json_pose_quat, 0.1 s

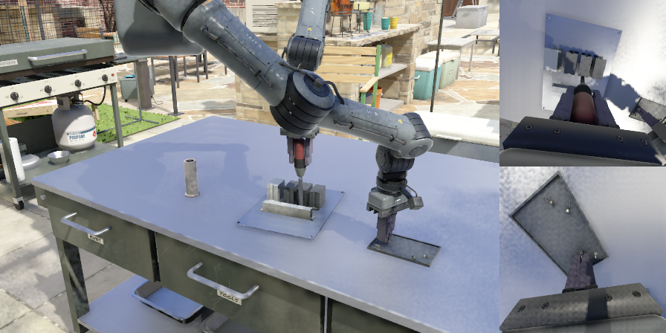R 509 -165 24, -3 4 -100, -84 -55 0, 2. L 320 27 158, 3 7 -100, 91 -42 0, 34. Base. Camera 212 -1180 601, -2 93 -36, 100 1 -3
{"right": {"position": [0.509, -0.165, 0.024], "rotation": [0.011, -0.879, 0.476, 0.023], "gripper": 0.002}, "left": {"position": [0.320, 0.027, 0.158], "rotation": [0.022, -0.842, -0.539, -0.033], "gripper": 0.034}, "base": [0.000, 0.000, 0.000]}

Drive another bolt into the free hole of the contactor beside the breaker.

{"right": {"position": [0.508, -0.166, 0.038], "rotation": [0.010, -0.879, 0.476, 0.024], "gripper": 0.000}, "left": {"position": [0.319, 0.027, 0.155], "rotation": [0.022, -0.842, -0.539, -0.030], "gripper": 0.010}}
